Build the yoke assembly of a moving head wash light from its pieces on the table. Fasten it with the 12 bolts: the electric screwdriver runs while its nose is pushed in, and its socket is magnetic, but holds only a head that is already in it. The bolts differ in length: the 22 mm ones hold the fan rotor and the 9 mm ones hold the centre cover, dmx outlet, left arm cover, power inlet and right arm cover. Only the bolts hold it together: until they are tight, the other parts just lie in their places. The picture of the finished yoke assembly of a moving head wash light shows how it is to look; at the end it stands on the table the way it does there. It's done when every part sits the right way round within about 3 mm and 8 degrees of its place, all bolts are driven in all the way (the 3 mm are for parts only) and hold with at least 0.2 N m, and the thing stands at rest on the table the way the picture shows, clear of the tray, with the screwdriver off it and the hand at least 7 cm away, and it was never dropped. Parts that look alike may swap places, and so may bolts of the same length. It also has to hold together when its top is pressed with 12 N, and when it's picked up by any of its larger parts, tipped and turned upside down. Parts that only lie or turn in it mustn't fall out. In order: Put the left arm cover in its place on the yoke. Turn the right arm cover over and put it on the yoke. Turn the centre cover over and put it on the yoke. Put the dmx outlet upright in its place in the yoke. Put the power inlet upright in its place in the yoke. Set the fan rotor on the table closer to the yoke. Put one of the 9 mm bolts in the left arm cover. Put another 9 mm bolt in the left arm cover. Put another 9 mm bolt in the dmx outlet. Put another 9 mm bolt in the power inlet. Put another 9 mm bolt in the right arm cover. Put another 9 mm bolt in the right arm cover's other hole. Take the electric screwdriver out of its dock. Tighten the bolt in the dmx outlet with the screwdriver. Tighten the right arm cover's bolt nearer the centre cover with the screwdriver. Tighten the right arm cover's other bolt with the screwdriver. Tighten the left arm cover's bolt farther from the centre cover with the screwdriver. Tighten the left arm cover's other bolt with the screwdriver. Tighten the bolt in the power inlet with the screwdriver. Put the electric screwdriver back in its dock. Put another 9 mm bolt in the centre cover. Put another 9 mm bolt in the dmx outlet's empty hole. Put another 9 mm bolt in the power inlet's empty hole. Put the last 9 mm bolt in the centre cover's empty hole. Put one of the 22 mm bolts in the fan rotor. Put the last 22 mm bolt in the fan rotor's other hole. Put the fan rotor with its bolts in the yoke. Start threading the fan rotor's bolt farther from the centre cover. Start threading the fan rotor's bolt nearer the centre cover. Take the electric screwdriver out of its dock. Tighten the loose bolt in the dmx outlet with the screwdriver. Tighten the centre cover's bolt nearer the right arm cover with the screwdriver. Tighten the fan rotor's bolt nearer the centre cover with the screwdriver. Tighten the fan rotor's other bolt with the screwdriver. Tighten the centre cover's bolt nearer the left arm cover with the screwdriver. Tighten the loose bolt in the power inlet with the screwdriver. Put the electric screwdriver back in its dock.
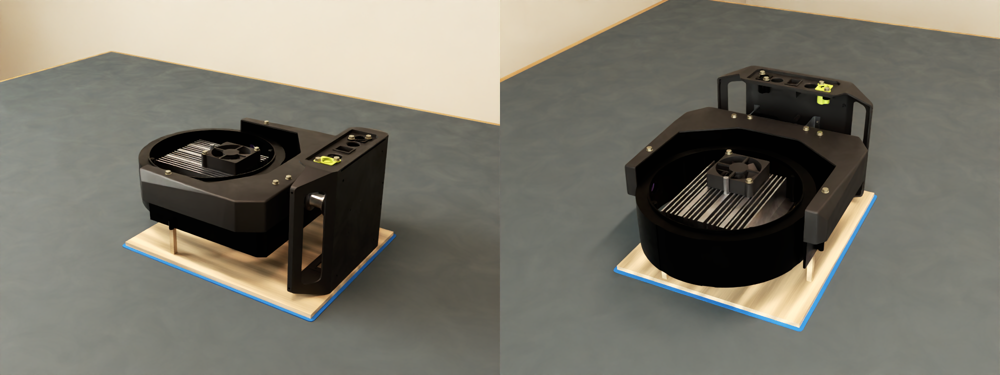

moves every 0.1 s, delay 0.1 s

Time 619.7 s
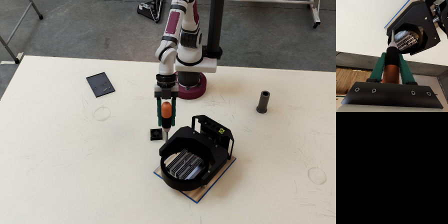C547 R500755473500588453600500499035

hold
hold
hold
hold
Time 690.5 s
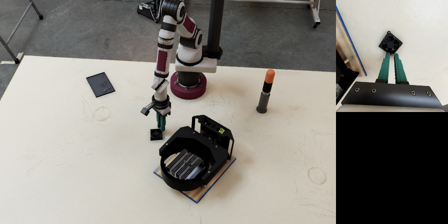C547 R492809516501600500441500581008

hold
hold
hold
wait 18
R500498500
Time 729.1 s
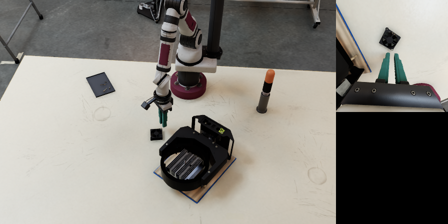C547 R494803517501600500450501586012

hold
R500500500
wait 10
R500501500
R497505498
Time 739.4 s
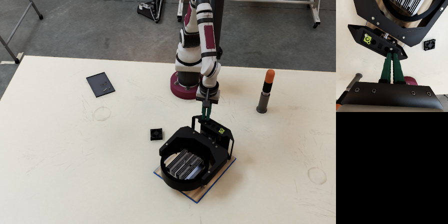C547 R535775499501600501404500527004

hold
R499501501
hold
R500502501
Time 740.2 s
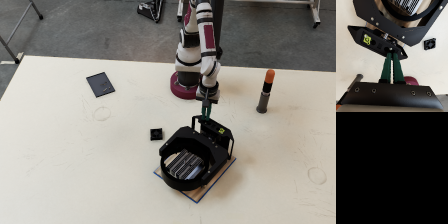C547 R535775499501600500405501532004

R500503500501550500500
R500503500500555500500
R500503500500556500500
R500502500500556500500
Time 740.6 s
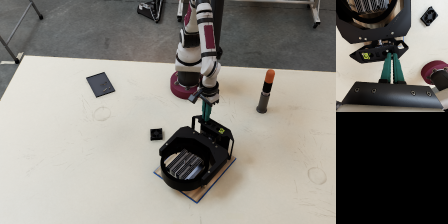C547 R536775500501600500450501587004

R500502500500555500500
R500502500500555500500
R500502500501556499500
R500502500501556499500
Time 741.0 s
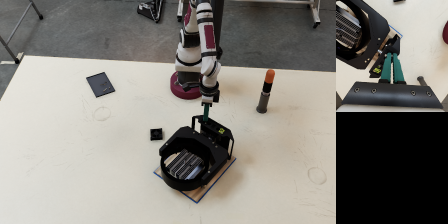C547 R537775500500600499518501598004

R500502500500556500500
R500502500500556500500
R500502500500556500500
R500503500500556499500
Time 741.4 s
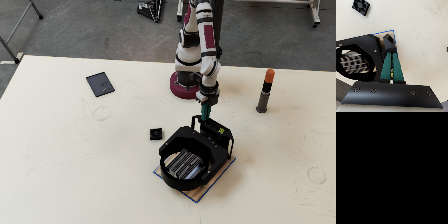C547 R538775499500600499589501546004

R500502500500556499500
R500502500501555500500
R500502500501555500500
R500502500500556500500
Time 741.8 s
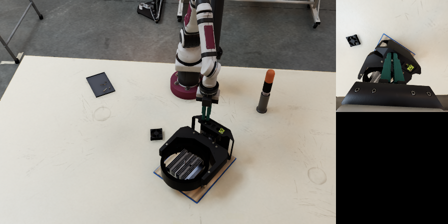C547 R538775498499600500595501468004

R500502500500556499500
R500502500500555499500
R500502500500556500500
R500502500500556500500
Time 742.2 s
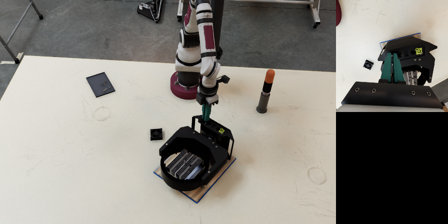C547 R537775498500600500542501409004

R500502500500556500500
R500502500500556500500
R500502500500555500500
R500502500500555500500
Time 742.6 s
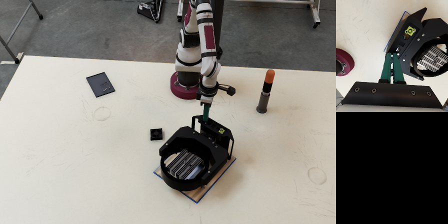C547 R536775497500600501463501407004

R500502500500544500500
R500502500500522500500
R500502500500507500500
hold
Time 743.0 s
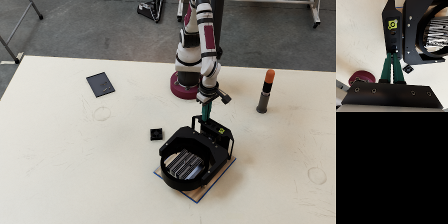C547 R535775498500600501424501435004

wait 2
R500500500
R500499500
hold
R500498500500506500500
R500498500500524500500
R500498500500540500500
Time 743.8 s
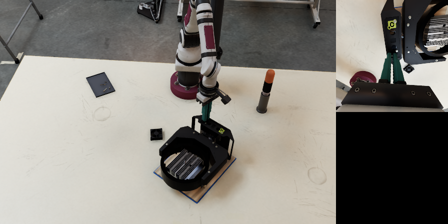C547 R535775498500600501421501439004

R500498500500544500500
R500498500500537500500
R500498500500520500500
R500498500500507500500
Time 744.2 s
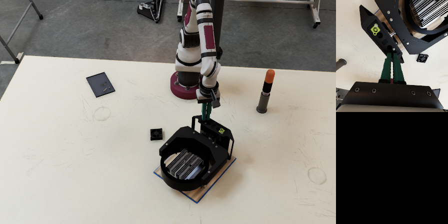C547 R535775499501600501400501492004

hold
hold
hold
hold
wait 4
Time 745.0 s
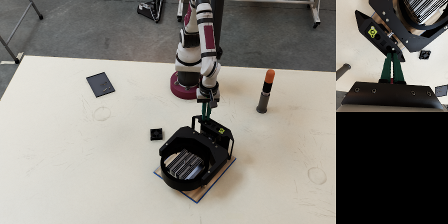C547 R535775499501600501400501498004

hold
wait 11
R500498500500500500514
R500498500500500500505
hold
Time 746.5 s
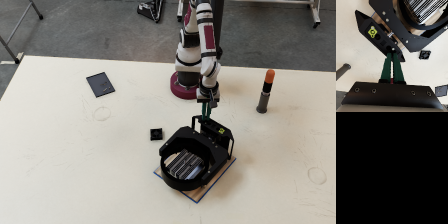C547 R535775499501600501400501498004

hold
R500498500
R500492500
R495488505501502500500
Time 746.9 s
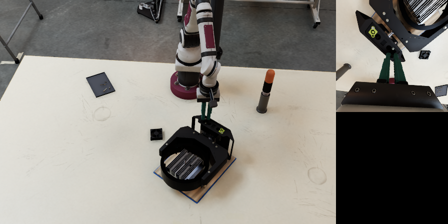C547 R535774499501600501400501498009

R485491515503506499500
R474497523504511498500
R465503529506515498500
R460509532507517498503
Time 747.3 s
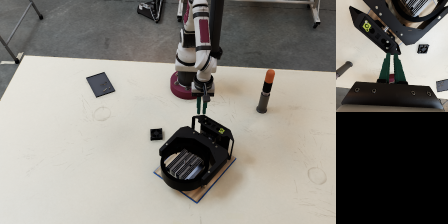C547 R529771504503600503400502506009

R459512533506518499500
R459514533506518500500
R459514533506518500500
R460514533506519500500
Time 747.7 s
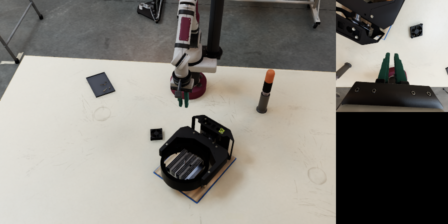C547 R514775516508599509404505529012

R461514534505519500500
R461515534504518501500
R461515533504518501500
R461515533504519501500
